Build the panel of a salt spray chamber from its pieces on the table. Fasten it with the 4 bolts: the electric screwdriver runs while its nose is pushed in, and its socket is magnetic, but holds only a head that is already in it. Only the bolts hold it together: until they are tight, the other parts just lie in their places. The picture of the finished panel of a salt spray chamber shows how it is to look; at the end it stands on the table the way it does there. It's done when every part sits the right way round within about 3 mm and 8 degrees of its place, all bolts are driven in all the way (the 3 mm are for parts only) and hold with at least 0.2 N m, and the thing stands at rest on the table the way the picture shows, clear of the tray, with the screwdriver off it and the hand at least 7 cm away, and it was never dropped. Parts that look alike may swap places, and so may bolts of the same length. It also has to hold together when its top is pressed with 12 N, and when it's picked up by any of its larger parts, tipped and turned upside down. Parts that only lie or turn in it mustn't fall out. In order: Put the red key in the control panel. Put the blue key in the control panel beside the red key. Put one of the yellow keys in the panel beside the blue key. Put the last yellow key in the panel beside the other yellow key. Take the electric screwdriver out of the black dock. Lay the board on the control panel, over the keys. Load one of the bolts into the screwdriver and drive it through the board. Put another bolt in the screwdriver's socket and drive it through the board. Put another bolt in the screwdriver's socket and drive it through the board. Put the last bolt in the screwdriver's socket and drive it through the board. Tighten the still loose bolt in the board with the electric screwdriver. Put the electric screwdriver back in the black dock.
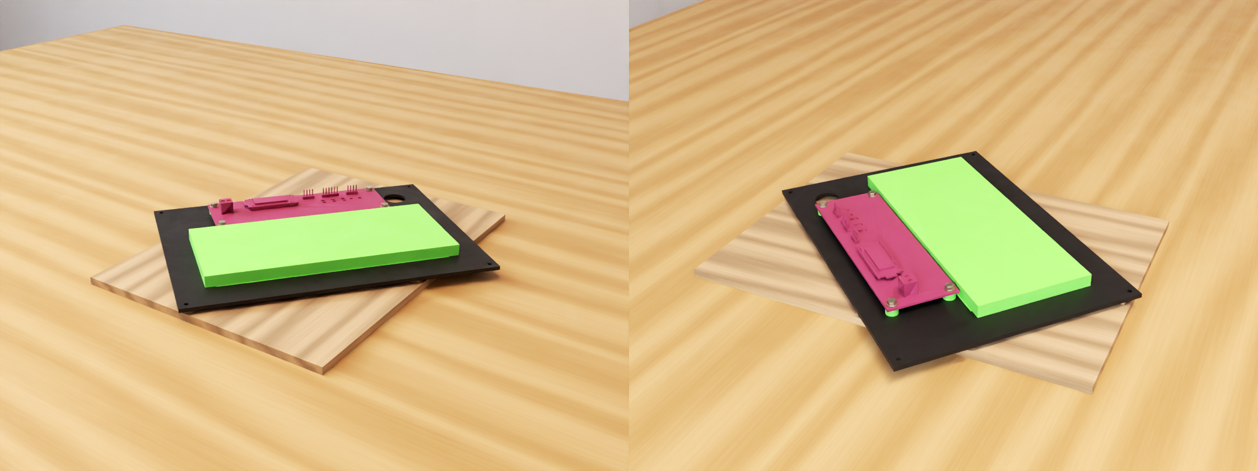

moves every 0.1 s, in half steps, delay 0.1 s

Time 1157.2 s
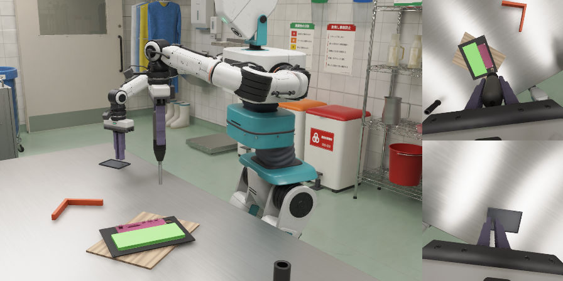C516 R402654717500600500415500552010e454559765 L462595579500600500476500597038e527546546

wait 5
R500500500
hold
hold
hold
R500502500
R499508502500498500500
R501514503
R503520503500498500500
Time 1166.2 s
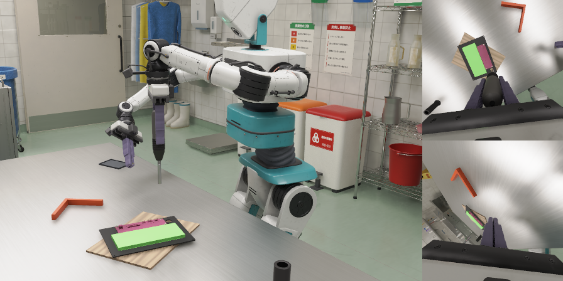C516 R427640651520558421568550554002e454575760 L461594581500600501476500597038e524545548

R526492426482526449500e509568471 L462486556
R526490426482524448500e517576468 L457486564499500502500
R526492426482520448500e523580460 L452486569
R524498425482518448500e527582450 L449486572
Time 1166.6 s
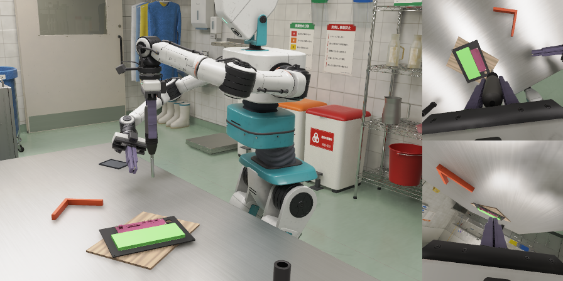C516 R433639634523537410591523533002e457591752 L452592593500600500476500597038e513543557

R522504429487514458500e527572449 L449490572
R518508434493508475500e523556449 L452500571
R513508447497504490500 L465516555
R510506465 L481534531
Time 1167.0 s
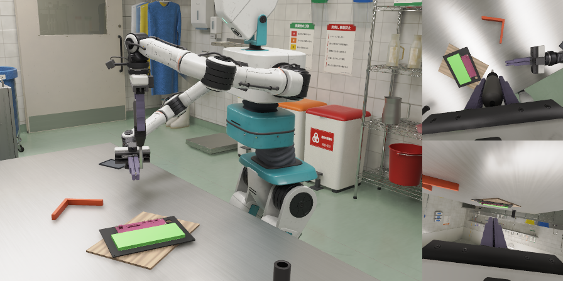C516 R437640619524523406597500525002e462603741 L441592609500600500476500597038e502542570

R507504483500500500500 L491538511
R502502494 L497528503
L499514502
L500504500
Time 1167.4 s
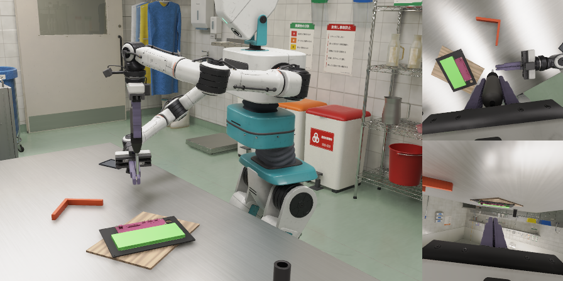C516 R438641615524522406597499524002e462603739 L439599612500600500476500597038e501546571

hold
hold
hold
hold
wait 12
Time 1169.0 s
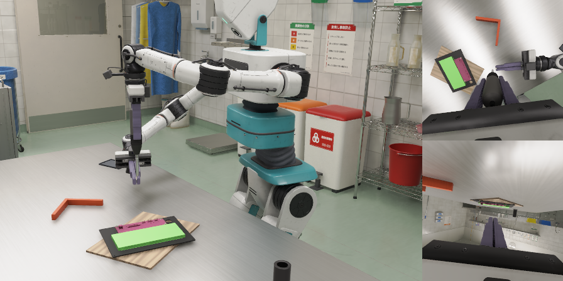C516 R438640616524523406597499524002e462603739 L439600612500600500476500597038e501546571

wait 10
L498498504
L496498509
L494500515
L494502515
L495504513
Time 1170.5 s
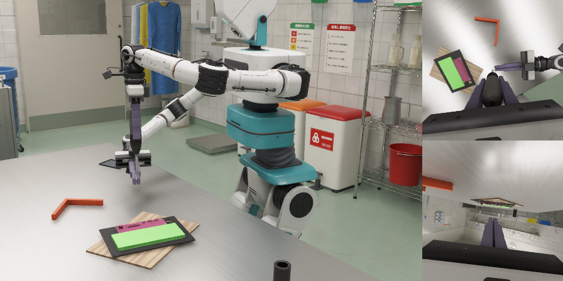C516 R438640616524523406597499524002e462603739 L438600614500600500476500597038e500546573

L496504509
R500498500 L498502504
L500500500
L500498500
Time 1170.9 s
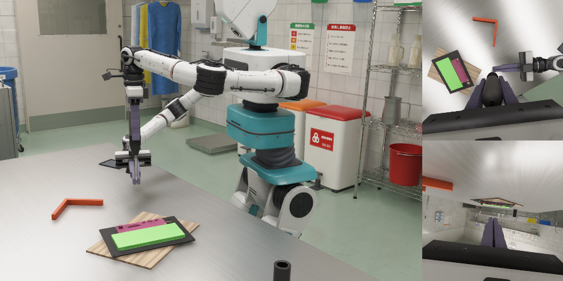C516 R438640616524523406597499524002e462603739 L437602615500600500476500597038e499547574

hold
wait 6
L501496503
hold
hold
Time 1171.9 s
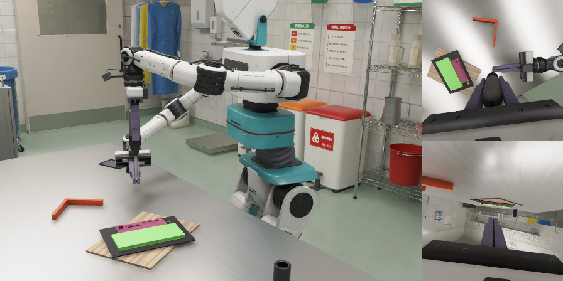C516 R438640616524523406597499524002e462603739 L437602616500600500476500597038e499547574

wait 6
L500498500
L501502498
L501502498500524500500
L500498500500558500500e501496498
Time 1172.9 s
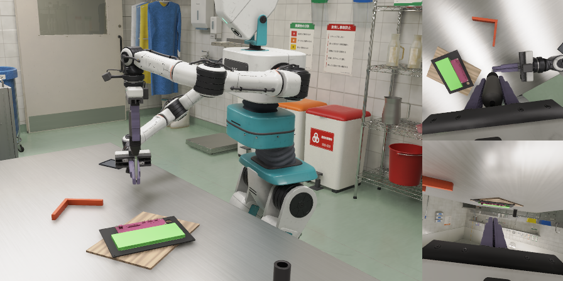C516 R438640616524523406597499524002e462603739 L437602616500600501483499599038e499547574

Re505504498 L500498500500574500500
L500498500500572500500
L500498500500522500500e500498500
L499496502499456502500
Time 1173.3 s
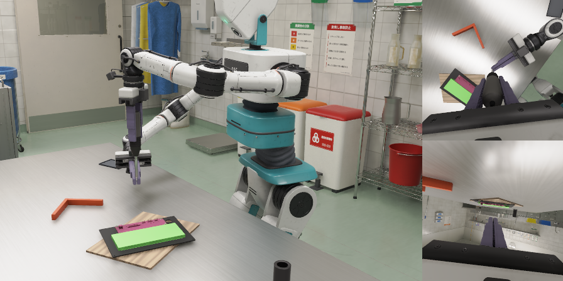C516 R438640615524522406597499525001e462603739 L437602616500600500524500597038e499547574

L502498501500414500500
L500498500500396500500e502496501
L499496502500392500500
L501496503500394500500
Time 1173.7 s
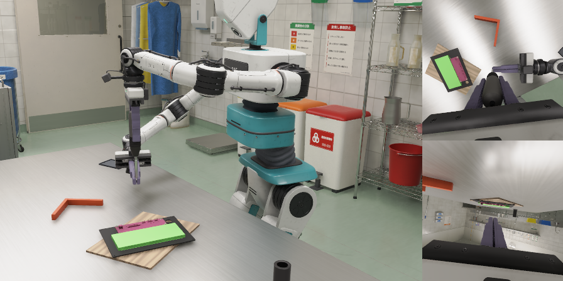C516 R438640615524523406597499525002e462604739 L437603616500600500452500588038e499547574

L500496500499454502500
L501498498500534500500e501496498
L501498498500584500500
L500498500500602500500
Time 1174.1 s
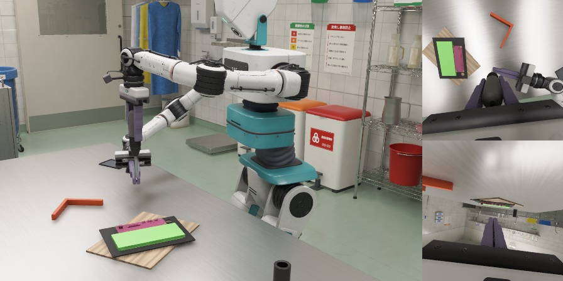C516 R438640615524523406597500524002e462603739 L437603616500600500460499592038e499547574

L500498500500608500500e500500500
L502498501500608500500
L502500501500574500500
L500502500500530500500
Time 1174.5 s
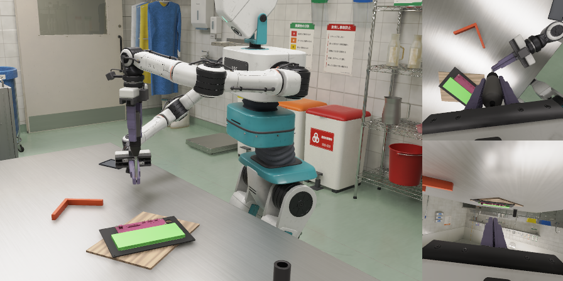C516 R438640616524523406597499525002e462603739 L438603616500600500531500595038e499548574

L500500500
hold
hold
hold
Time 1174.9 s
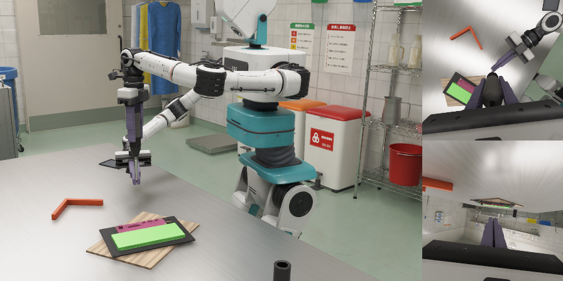C516 R438641616524523406597499525002e462603739 L437603616500600500534500594038e499548574

hold
R500498500500500500515
R500498500500500500505 L500498500
L502496501
hold
R502502501 L500494500
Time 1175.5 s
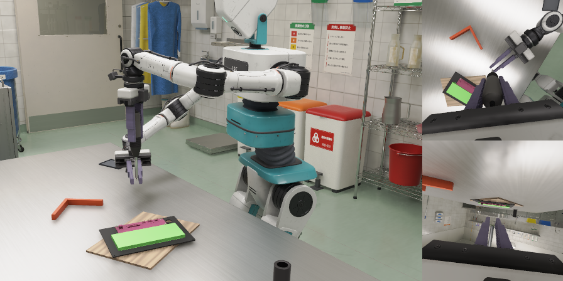C516 R438640615524523406597499525007e462603739 L438603616500600500534500594038e499548574

hold
hold
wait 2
L499492502
L499484502
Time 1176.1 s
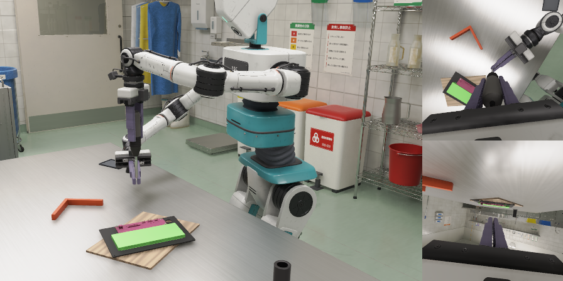C516 R438640615524523406597499525004e462603739 L438603616500600500534500594038e499547574

L500478500
L500474500
L500480500
L502490501
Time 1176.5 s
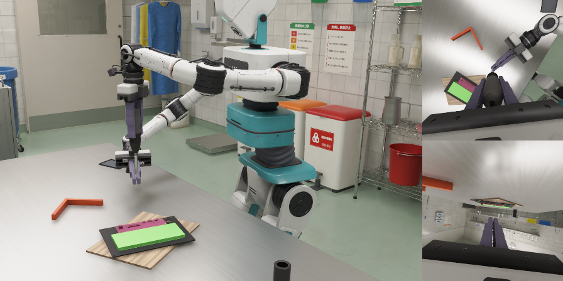C516 R438640615524523406597499525004e462603739 L437598616500600500534499594038e499545575

L502496501
hold
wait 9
R499500502500500500510 L500494500
R498498510 L500486500
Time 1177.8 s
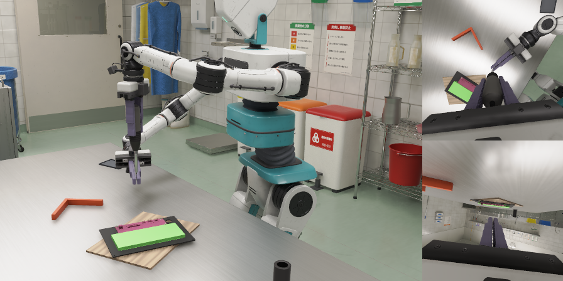C516 R438640615524523406597499525004e462603739 L438598616500600500534499594038e499545574

R498494514502500501500 L500476496
R506494496508500501500 L500474474
R516496466516502504500 L500480446500498500500e518488477
R526500435524502505500 L499500422500488500500
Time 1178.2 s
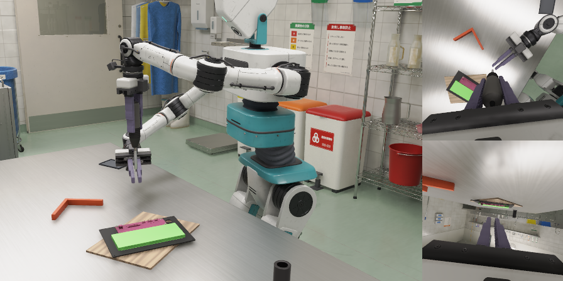C516 R438640615523527407597499524014e460600740 L437594612500600500534500594038e500543572

R531502418528502505500 L497518410500478500500
R532502411529502508500e450424415 L495524405500474500500
R535508413529502508500 L496522403500472500500
R530526421529502508500 L495518405499470502500
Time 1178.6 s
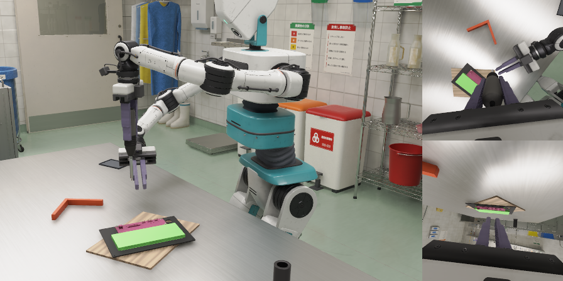C516 R445640597521547414597499523014e450586722 L436598592500600501517499598038e506546564

R523548432527502507500 L495520405497470501500
R513560453522504505500 L493520405498470499500
R507562477516502504500e514500443 L493522405500472500500
R503548493 L495526405499472502500e508506490
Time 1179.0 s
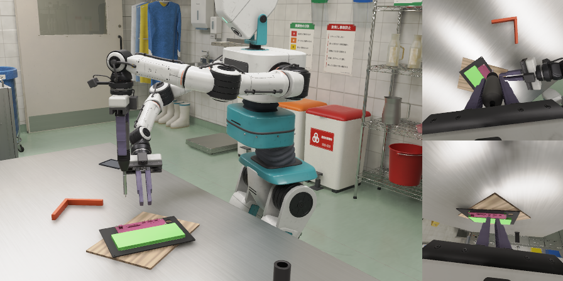C516 R450651584517563424598499521014e451581703 L435603570500600501494499600038e509549560

R502532496502502501500 L497534412497472501500
R501520498 L499544444498480499500
R501510498 L500556478500488500500
R502506501 L500548496
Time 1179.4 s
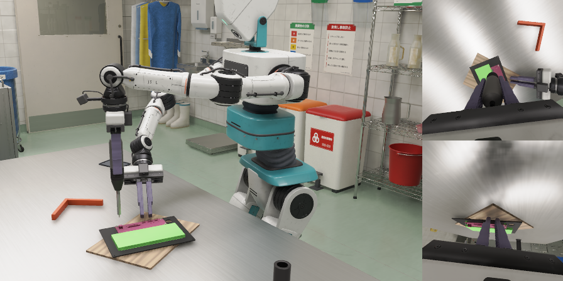C516 R450658583516564425598499521014e452585701 L435613555500600501477499597038e510553559

R501506503 L499528502
L501510503
L501500503
L500496500
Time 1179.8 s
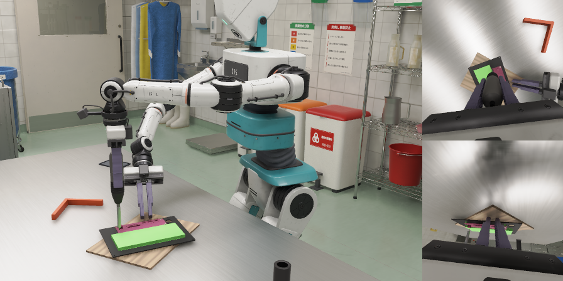C516 R450658583516564425598499521014e452585702 L435619555500600501476499597038e510555559

hold
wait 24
L500498500
L502506501
L502510501
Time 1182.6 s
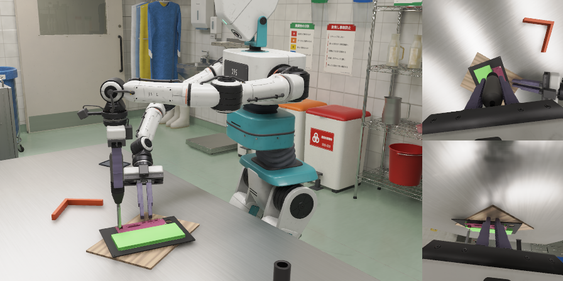C516 R450658583516564425598499520014e452585702 L435620555500600501476499597038e510556559

L502508501
L500502500
L500502500
L500502500
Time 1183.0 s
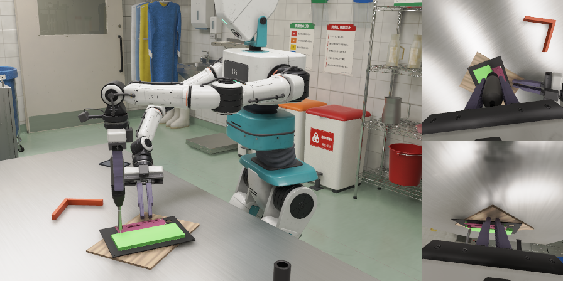C516 R450658583516564425598499520014e452585702 L435621555500600501476499597038e510557559

hold
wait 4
L500500500
L500502500
L500506500
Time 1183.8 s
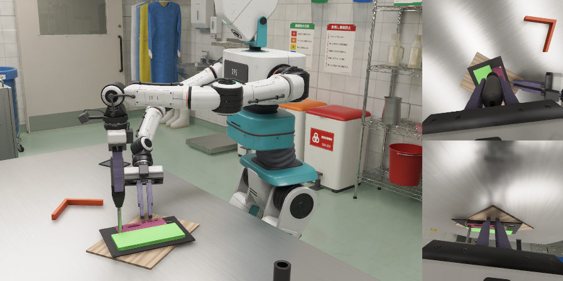C516 R450658583516564425598499520014e452585702 L435622555500600501476499597038e510557559

L500506500
L500510500
L500512500
L500510500
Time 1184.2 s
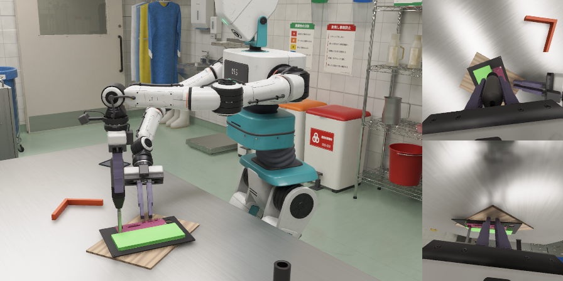C516 R450658583516564425598499520014e452585702 L435623555500600501476499597038e510558559

hold
hold
hold
L500508500
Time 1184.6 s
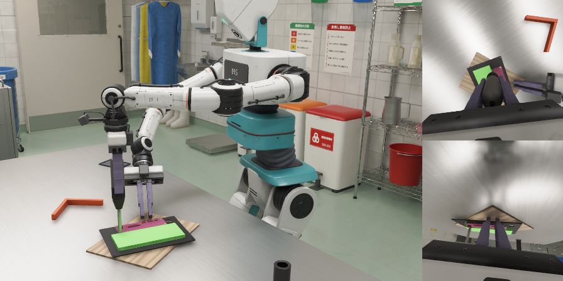C516 R451658583516564425598499520014e452585702 L435623555500600500476500597038e510558559

hold
hold
L500508500
hold
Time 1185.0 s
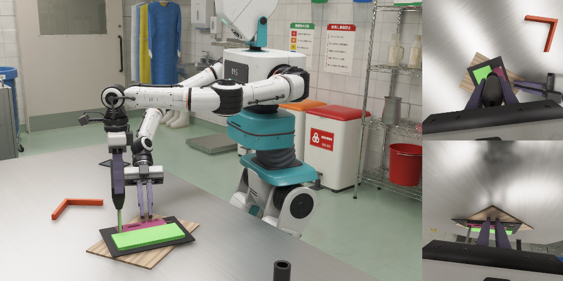C516 R451658583516564425598499520014e452585702 L435623555500600500476500597038e510558559

hold
hold
L500508500
hold
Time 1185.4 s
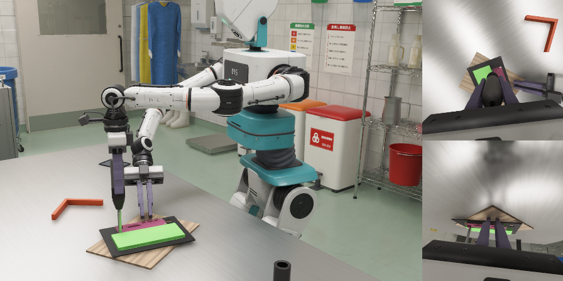C516 R451658583516564425598499520014e452585702 L435623555500600500476500597038e510558559

L500510500
hold
hold
hold
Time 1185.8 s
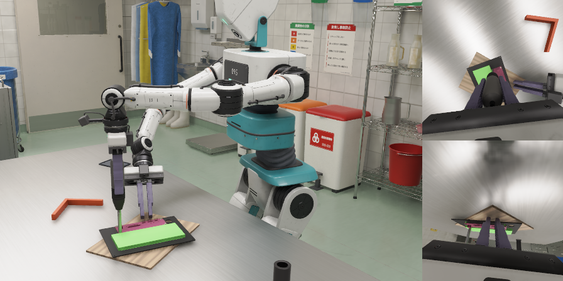C516 R451658583516564425598499520014e452585702 L435624555500600500476500597038e510558559

hold
hold
L500510500
hold
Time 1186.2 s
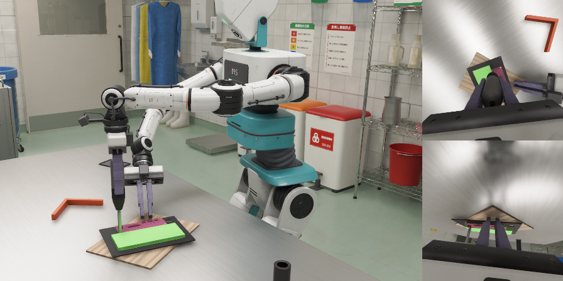C516 R451658583516564425598499521014e452585702 L435624555500600500476500597038e510558559

hold
hold
hold
hold
